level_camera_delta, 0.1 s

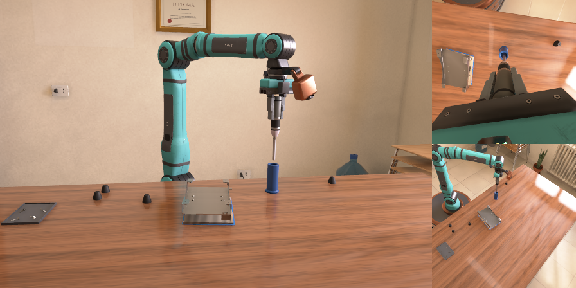R 204 150 1195, 0 100 0, 87 0 49, 30. Base. Camera 418, 0 21 98, 100 -2 0

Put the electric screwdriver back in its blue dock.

R500504499500500500470 B500500500
